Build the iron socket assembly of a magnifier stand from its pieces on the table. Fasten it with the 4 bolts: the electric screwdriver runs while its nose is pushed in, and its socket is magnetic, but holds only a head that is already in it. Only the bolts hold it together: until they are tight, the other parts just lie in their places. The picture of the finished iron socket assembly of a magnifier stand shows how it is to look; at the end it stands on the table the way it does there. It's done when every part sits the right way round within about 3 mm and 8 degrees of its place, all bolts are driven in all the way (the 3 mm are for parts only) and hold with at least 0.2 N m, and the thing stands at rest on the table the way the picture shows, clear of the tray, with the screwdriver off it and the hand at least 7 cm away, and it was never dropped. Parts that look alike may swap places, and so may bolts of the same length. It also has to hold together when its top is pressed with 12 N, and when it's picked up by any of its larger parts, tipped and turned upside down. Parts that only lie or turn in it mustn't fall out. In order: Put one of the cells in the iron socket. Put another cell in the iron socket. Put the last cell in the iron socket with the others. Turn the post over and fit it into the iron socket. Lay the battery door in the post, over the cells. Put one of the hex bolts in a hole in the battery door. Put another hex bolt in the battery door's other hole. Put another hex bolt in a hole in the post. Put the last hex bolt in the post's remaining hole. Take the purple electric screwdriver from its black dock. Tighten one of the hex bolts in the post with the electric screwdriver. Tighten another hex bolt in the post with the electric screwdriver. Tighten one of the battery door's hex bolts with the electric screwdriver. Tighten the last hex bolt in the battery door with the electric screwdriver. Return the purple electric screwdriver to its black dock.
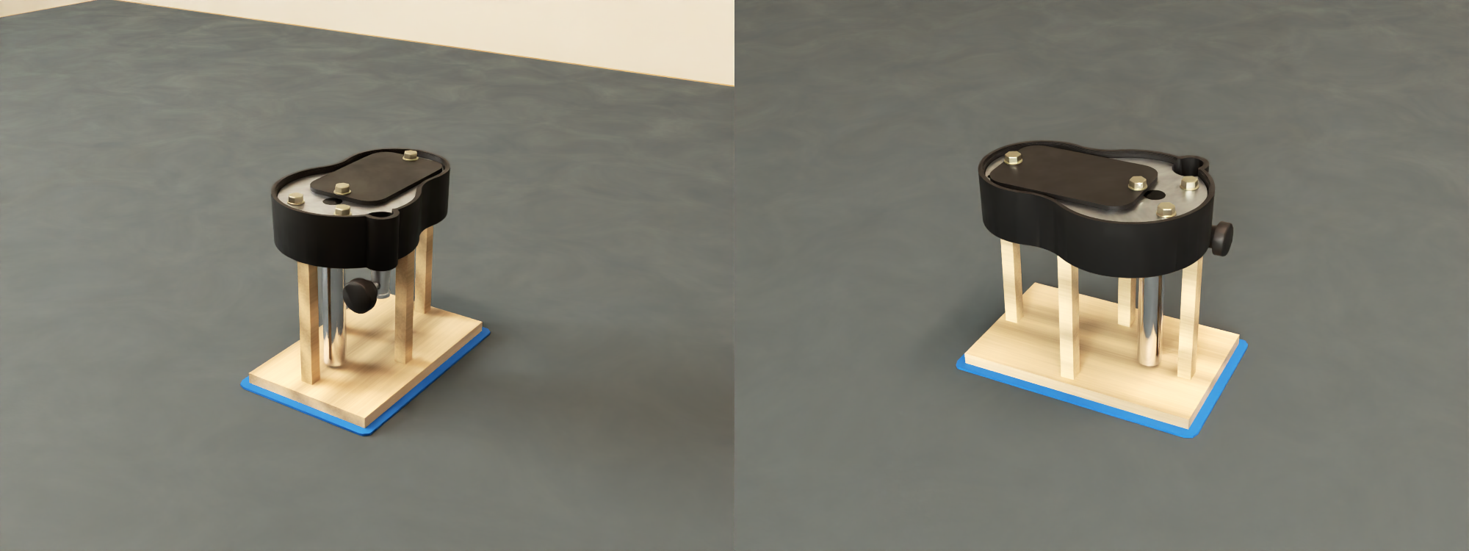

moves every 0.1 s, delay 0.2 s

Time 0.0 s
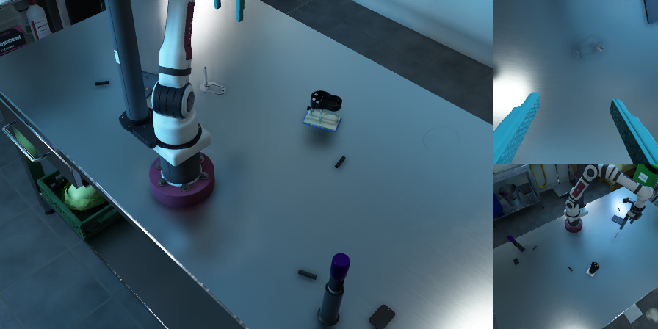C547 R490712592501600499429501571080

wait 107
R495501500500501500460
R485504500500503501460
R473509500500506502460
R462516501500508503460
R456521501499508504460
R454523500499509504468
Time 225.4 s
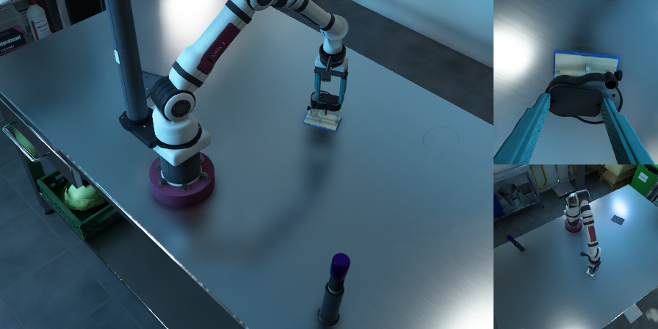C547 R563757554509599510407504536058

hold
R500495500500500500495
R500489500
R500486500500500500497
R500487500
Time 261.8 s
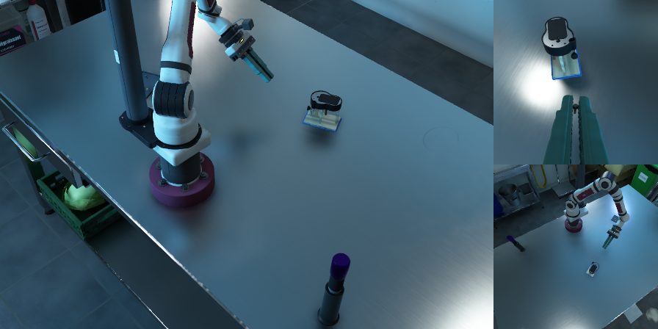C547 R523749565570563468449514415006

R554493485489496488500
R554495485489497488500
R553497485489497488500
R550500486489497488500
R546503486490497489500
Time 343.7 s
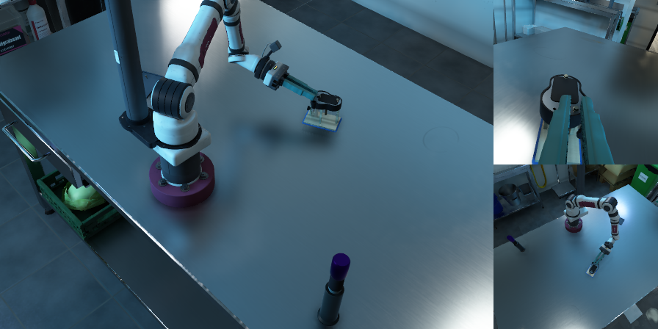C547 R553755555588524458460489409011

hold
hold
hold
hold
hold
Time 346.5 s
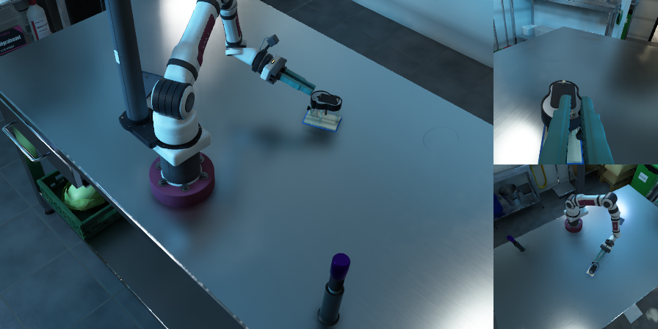C547 R549750556587528459457500410011

R466505512530513497500
R466508514529514497500
R465508514529515497500
R464507514529515498500
R464507513528516499500
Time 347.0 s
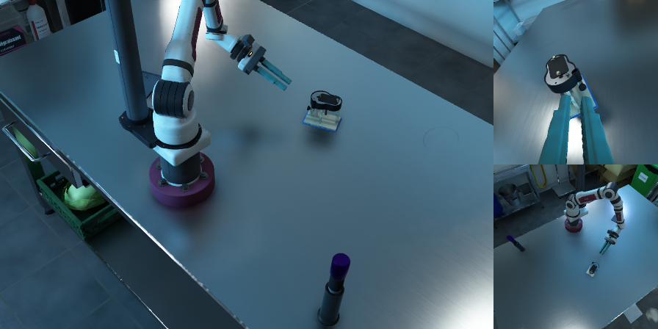C547 R532752562581544462443547433011

R465508513528518499500
R465508513527519499500
R465507513526519499500
R465507513526520500500
R465507513525521500500
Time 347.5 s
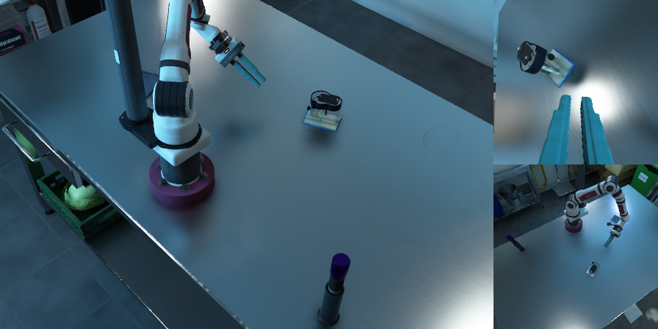C547 R513755569572560465432571483011

R464506512524522501500
R464504512524523501500
R464504513523524501500
R464506514522524502500
R463507514521525503500
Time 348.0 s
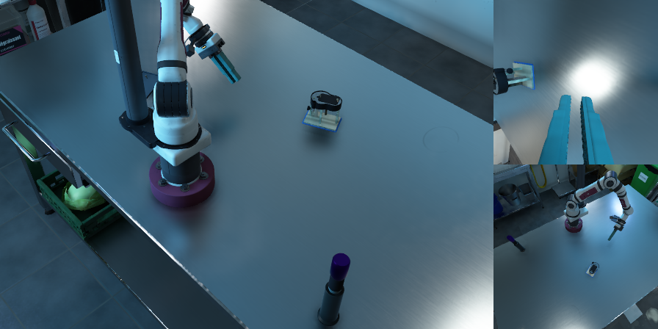C547 R494758576560574471438567541011

R463506515520526503500
R464506515519527503500
R465507515519527503500
R466507514518527504500
R466505514517527504500
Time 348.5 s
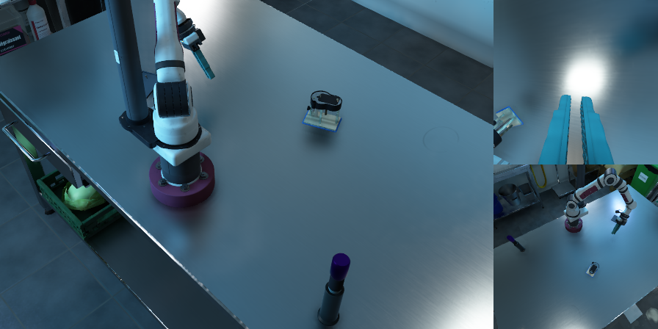C547 R477760582547585476462544581011

R464505513516528505500
R462506512515529506500
R462507513514529506500
R461506515513529506500
R461506516512530507500
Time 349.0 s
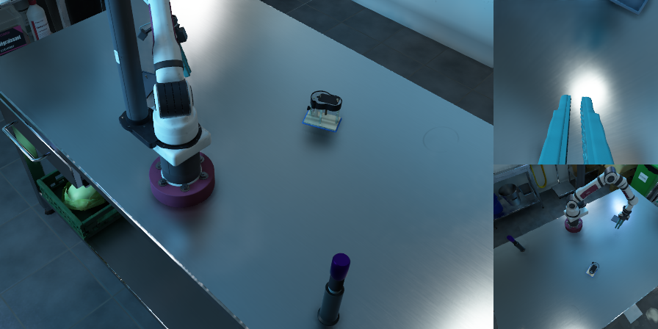C547 R457764589530594485512512599011

R461505516511530508500
R461505515510530508500
R461505514509531509500
R465506513507529509500
R470508512506526509500
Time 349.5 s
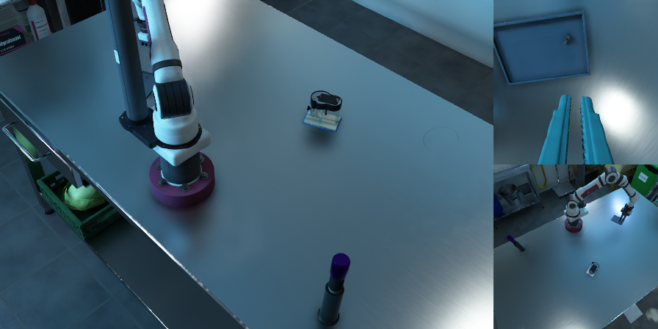C547 R436766597513599493560498580011

R479513509505519506500
R489518505503510503500
R495514502501503502500
R498506500
R500501500
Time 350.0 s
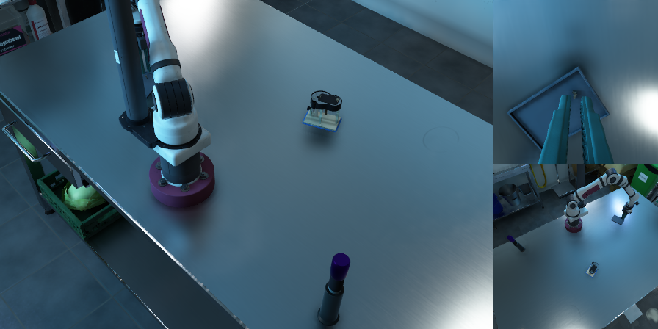C547 R424771601501600499586500551011

hold
hold
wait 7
R500501500
R500502500
R501504499
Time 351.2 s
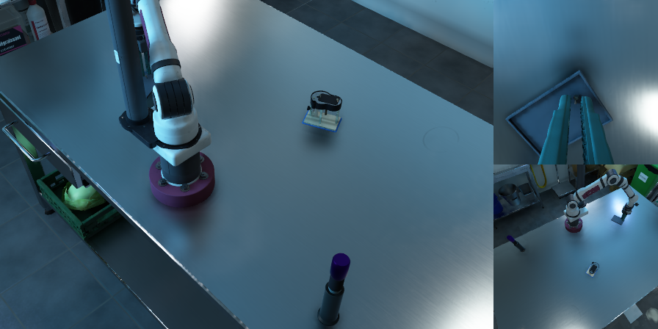C547 R423774602499600500587501550011

R501505499
R501505500
R501504500
R501504500
R501504500
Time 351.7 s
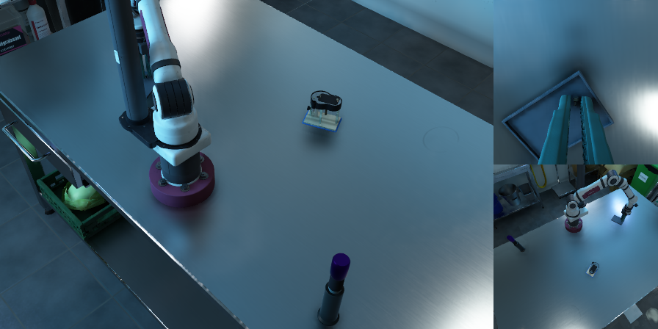C547 R423775601499600500587501550011

R501503500
R500503500
R500500500
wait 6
R500500500500500500497
hold
hold
